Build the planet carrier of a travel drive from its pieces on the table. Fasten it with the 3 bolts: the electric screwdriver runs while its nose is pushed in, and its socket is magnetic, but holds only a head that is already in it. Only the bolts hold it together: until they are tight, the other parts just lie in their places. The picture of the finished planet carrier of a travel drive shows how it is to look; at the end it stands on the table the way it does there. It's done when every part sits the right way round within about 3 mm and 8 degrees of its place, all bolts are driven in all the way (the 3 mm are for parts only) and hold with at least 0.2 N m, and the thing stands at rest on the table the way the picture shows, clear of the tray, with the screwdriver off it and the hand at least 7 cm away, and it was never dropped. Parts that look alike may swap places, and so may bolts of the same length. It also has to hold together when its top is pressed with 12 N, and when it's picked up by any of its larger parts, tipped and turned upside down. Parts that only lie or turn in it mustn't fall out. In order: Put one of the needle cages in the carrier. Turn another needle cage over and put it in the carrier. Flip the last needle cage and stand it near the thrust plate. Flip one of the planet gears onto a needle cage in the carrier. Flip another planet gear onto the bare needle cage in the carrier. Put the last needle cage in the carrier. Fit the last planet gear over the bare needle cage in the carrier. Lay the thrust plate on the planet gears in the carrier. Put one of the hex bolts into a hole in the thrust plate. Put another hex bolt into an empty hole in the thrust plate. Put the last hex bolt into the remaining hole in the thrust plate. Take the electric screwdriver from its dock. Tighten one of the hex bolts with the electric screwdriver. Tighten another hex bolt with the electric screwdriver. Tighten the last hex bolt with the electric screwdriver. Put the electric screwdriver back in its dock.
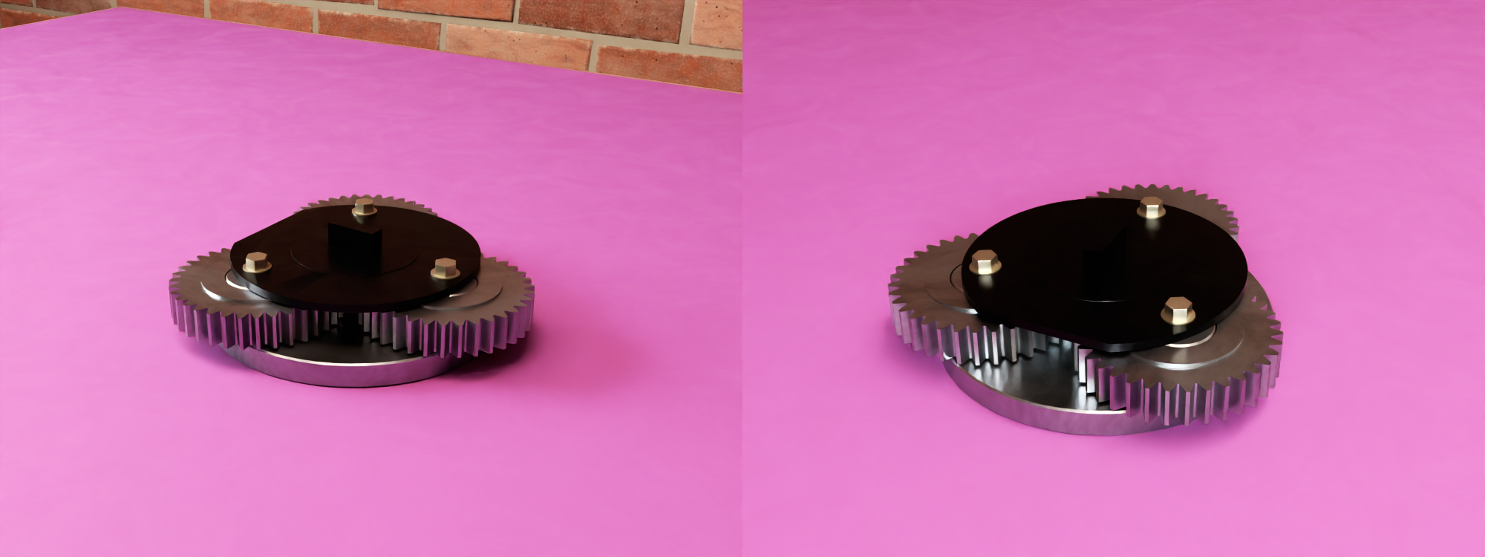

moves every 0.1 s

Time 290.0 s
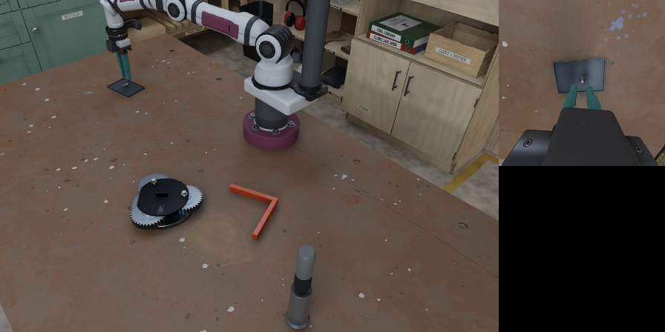C540 R394682583500600500430501572018

R500505500
R500507501
R501509501
R501509501
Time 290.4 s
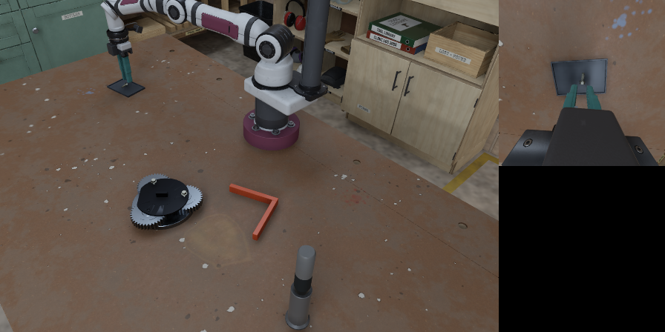C540 R394685583500600500430501572018

R500507500
R500506500
R500506500
R500506500
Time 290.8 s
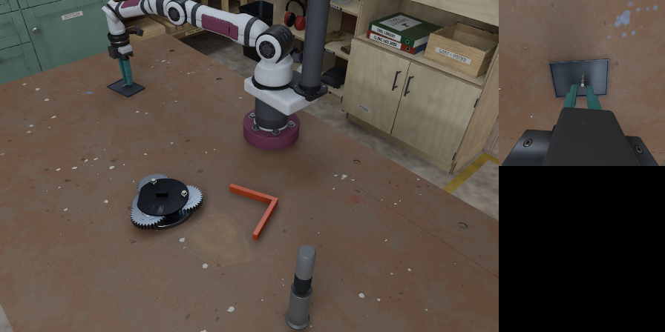C540 R394688584500600500430501572018

R500505500
hold
R499501501
R499500501500500500482
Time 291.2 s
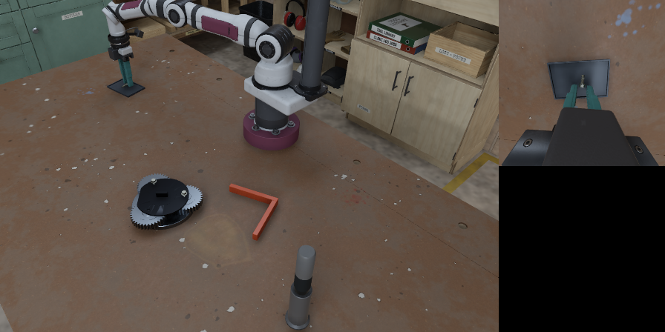C540 R394689584500600499430501572018

hold
hold
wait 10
R500499500
R500497500
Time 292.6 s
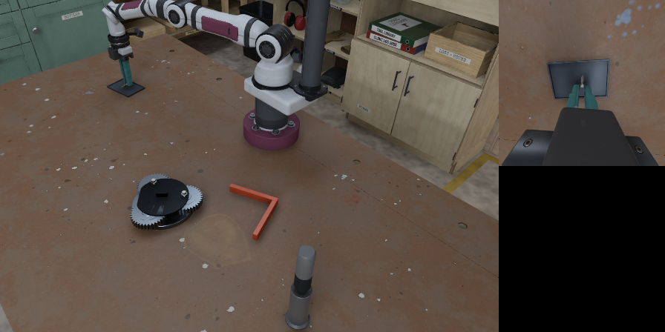C540 R394689584500600500430501572010

R500493499
R501486495499501500500
R503481489499503498500
R508480478497505495500
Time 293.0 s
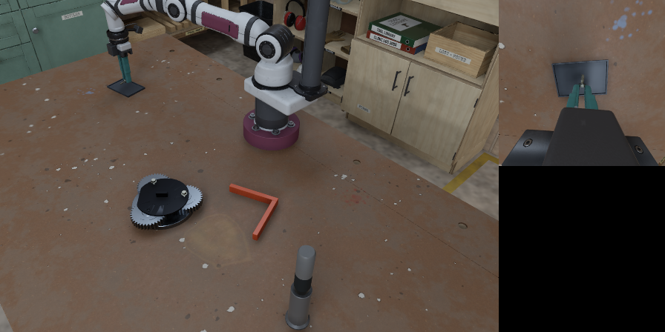C540 R394685583500600499431501572010

R512482466496508493500
R516487454495510491500
R518492446494512488500
R519495444494513487500
